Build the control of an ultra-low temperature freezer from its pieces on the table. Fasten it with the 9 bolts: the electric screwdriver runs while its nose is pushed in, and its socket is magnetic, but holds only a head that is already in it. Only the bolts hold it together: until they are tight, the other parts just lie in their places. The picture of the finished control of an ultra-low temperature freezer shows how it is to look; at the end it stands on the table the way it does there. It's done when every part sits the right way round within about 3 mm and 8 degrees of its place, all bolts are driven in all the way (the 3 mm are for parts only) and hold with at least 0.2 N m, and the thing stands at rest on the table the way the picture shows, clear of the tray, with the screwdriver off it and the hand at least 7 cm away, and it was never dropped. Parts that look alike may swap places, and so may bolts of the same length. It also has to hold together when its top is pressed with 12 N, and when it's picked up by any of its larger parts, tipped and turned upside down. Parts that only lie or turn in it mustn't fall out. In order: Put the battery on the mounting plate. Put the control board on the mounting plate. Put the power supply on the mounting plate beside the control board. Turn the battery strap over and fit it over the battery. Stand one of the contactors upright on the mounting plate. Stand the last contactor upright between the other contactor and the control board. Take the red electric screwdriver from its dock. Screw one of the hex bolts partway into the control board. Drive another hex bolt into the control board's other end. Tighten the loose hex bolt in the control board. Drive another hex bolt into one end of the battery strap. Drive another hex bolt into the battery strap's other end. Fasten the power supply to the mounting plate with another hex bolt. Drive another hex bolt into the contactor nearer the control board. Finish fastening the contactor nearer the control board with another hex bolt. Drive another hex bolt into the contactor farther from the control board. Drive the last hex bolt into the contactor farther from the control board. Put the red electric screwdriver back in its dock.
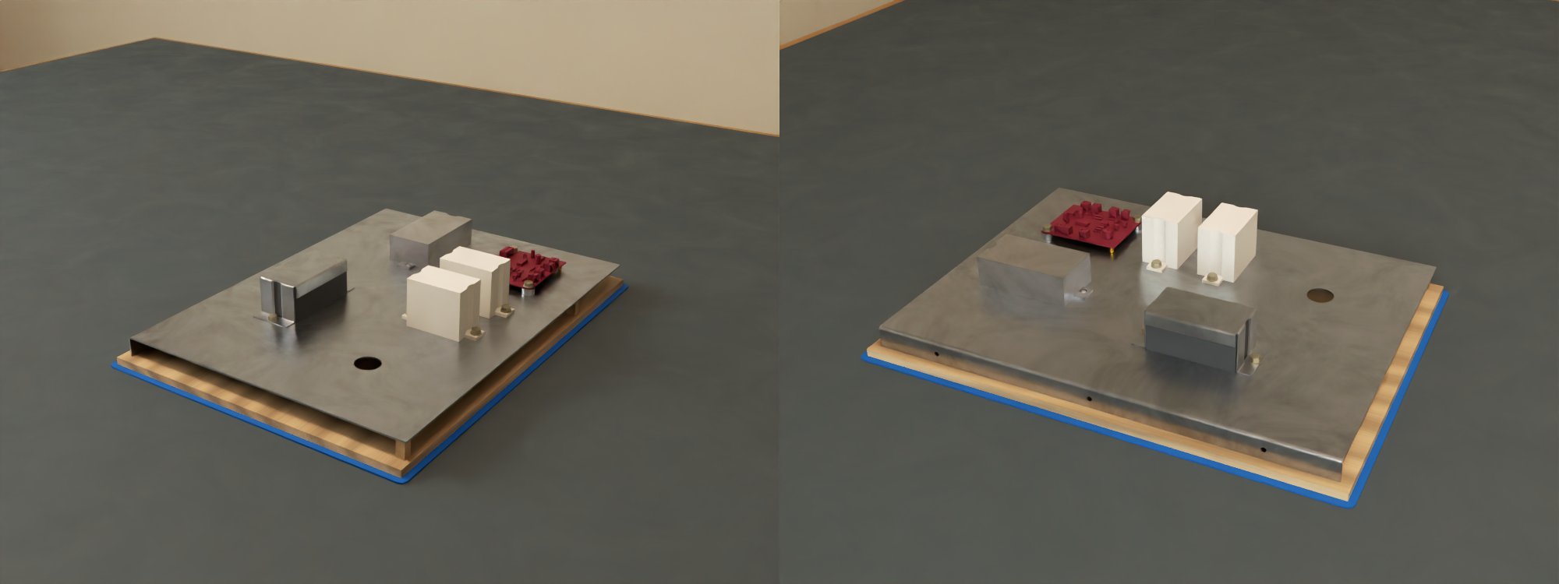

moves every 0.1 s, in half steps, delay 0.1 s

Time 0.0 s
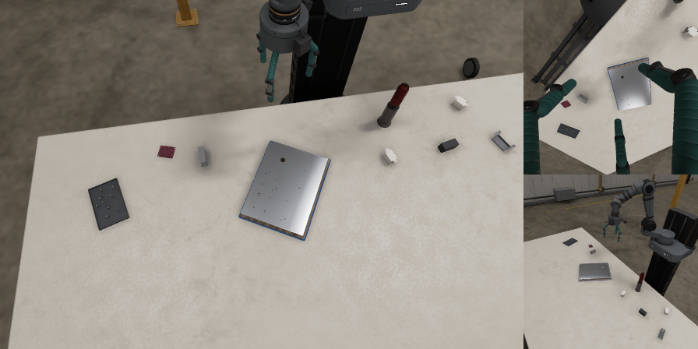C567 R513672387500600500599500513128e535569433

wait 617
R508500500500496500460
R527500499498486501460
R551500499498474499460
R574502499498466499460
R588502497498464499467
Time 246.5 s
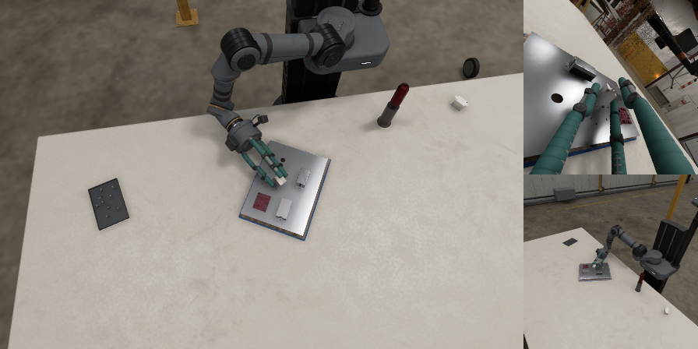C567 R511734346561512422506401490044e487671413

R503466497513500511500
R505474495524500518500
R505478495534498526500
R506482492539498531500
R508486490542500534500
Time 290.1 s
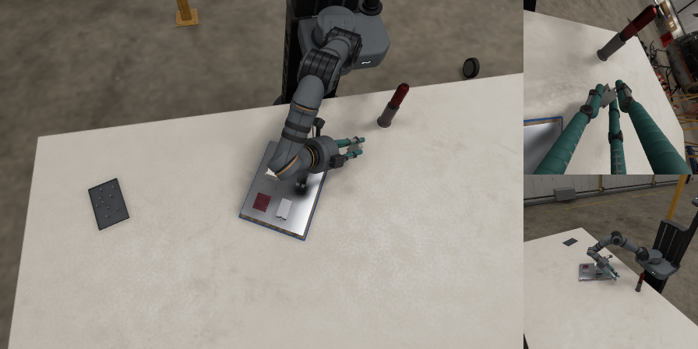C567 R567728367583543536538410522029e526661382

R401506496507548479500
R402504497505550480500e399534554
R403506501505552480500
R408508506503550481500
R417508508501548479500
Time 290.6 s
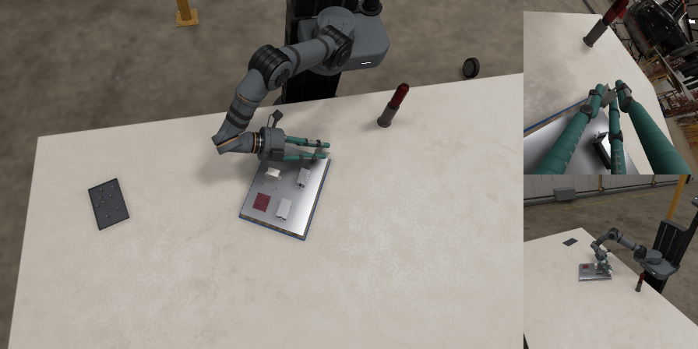C567 R541730367597525495525403502029e498670397

R432510508499544482500
R452510507500536485500
R471512506500526492500
R484514502499514496500
R494514500
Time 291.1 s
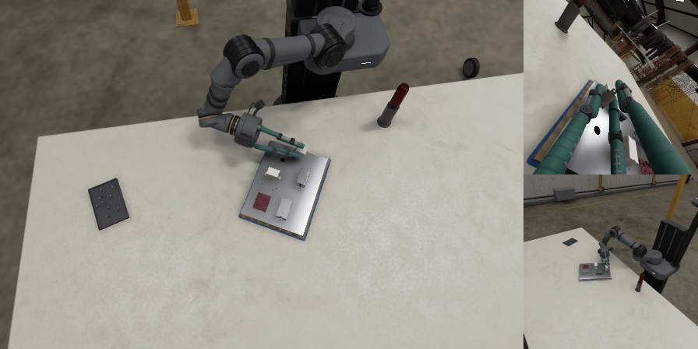C567 R527733368593512465511401497029e488675409

R498512501
R500508500
hold
hold
R500500500
hold
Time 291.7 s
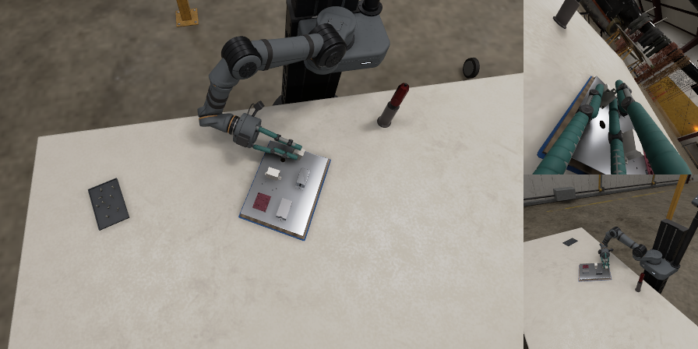C567 R526735368592511463511401497029e486677409

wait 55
R500502500
hold
R500502500
hold
R500502500
hold
hold
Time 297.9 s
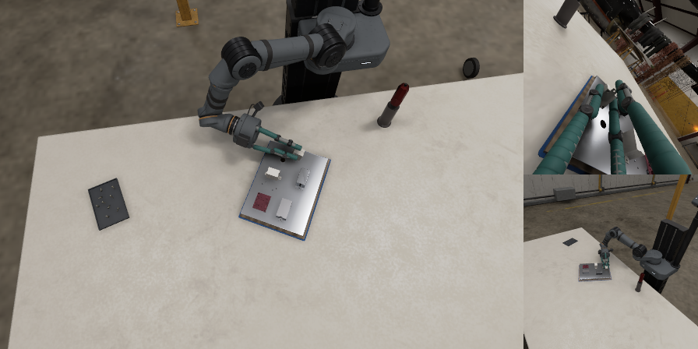C567 R526736368592511463511401497029e486677409

R500500500500500500515
hold
hold
hold
hold
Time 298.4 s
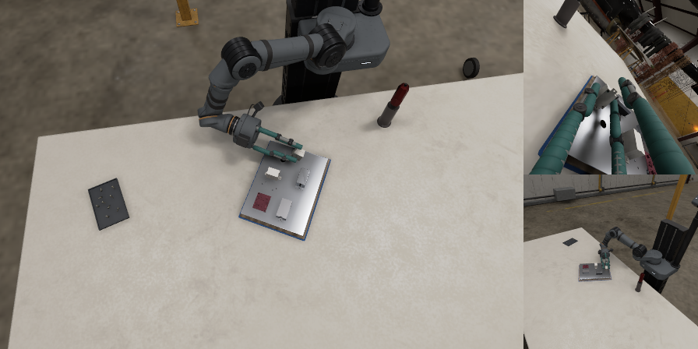C567 R526736368592511463511401497044e486677409

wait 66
R500498500
R500482500
R500466500501500504500
R502468499506500515500
R504482499511500526500
R508490498517500539500
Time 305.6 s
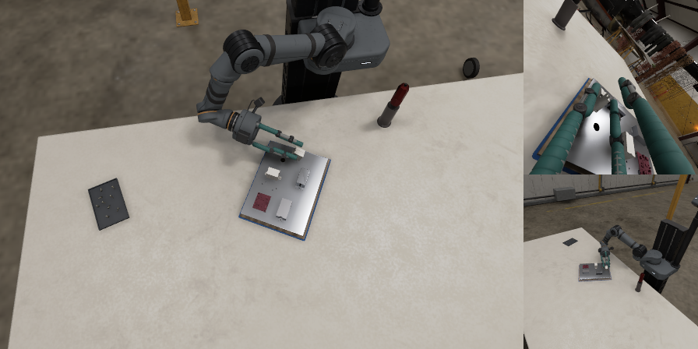C567 R526731368591516463516401495044e489670410

R509494495520500551500
R513496494523498556500
R513498494523498556500
R511500495524500558500
R512502497524500558500
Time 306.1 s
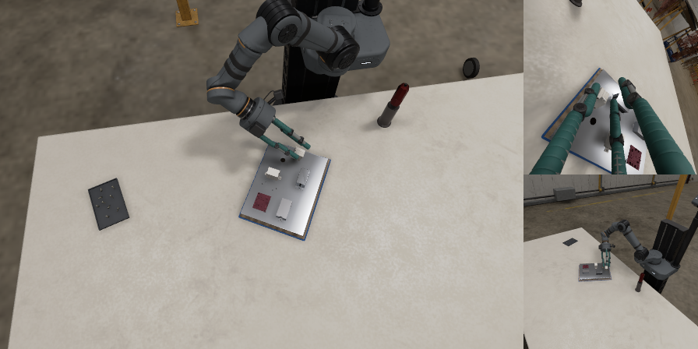C567 R529729367570565471561424476044e521643412

R513502494524500558500
R511502495526500557500
R509502495526500559500
R509502495524498560500
R512504497524498558500
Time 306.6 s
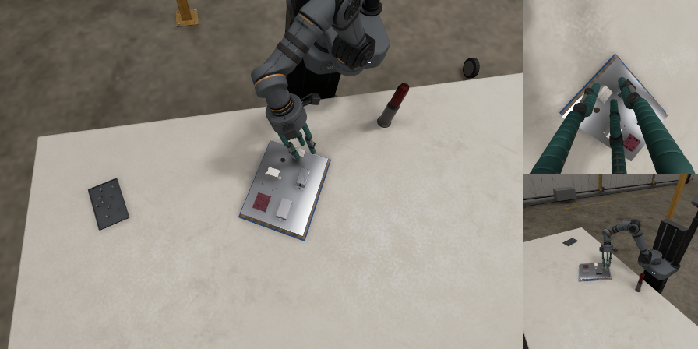C567 R532730366525596490589473464044e553633413

R510504497524500558500
R505506497523500556500
R505508497522500550500
R501512498517500539500
R500514500511500526500
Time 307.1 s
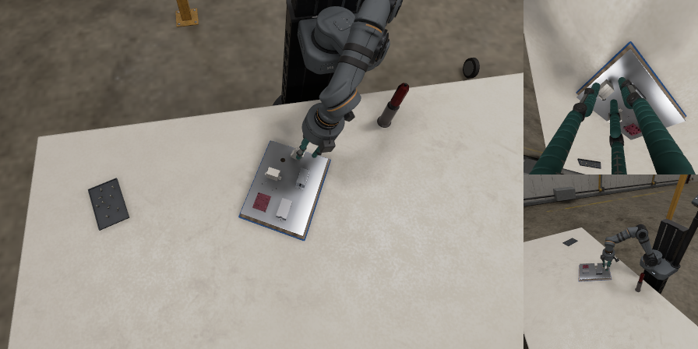C567 R534731365481598508591521464044e569634409

R501512502506500515500
hold
hold
hold
hold
hold
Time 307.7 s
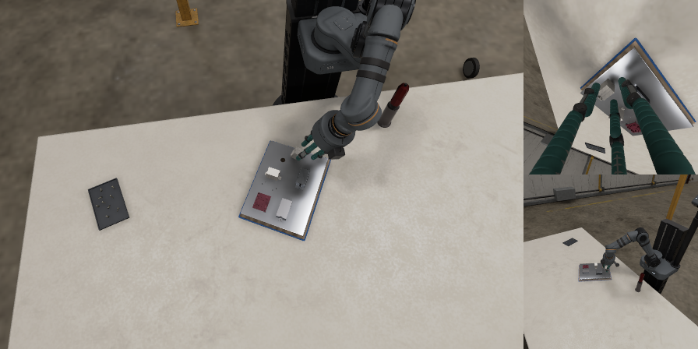C567 R534733365468594513587534465044e574636406

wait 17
R498504501
R494514502
R493522504
R494522502
R494518502
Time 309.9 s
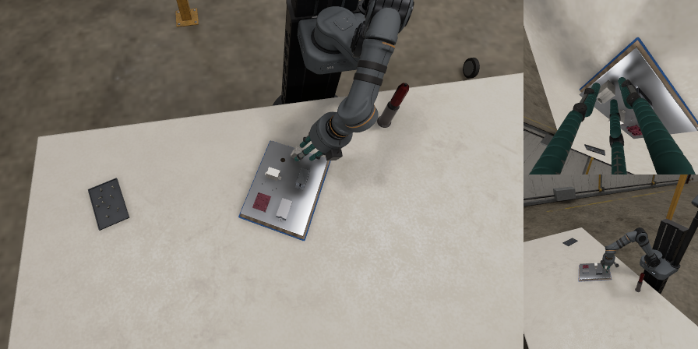C567 R533736366468594513587534465044e573637405

R494512502
R496508501500500500478
R498506501
hold
hold
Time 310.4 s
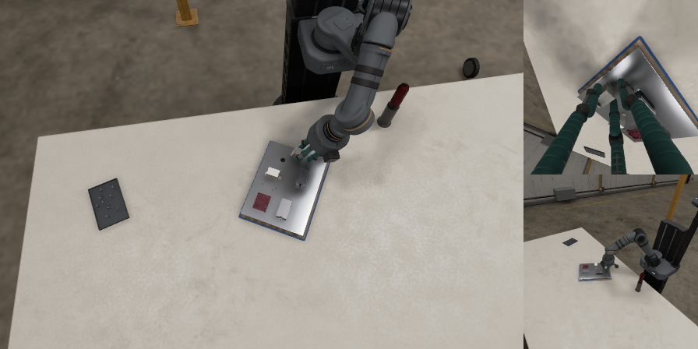C567 R532739366468594513587534465032e572638404

hold
hold
hold
R500498500
R500492500
R500484500
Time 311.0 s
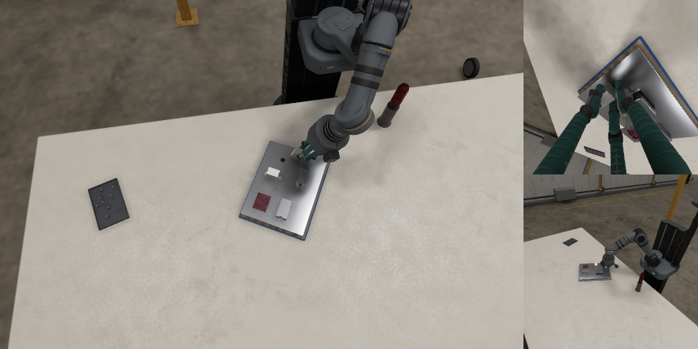C567 R532738366468594513587534465028e572638404

R500482500
hold
hold
hold
hold
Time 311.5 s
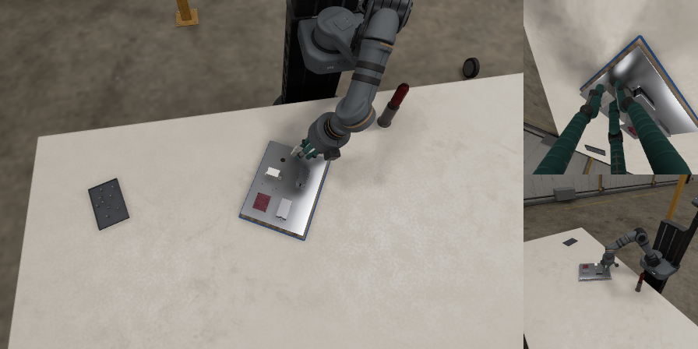C567 R532736366468594513587534465028e572637405

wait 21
R500496500499500498500
R498486501495500491500
R495478503490500480500
R489476507486500464500
R486478508483500453500
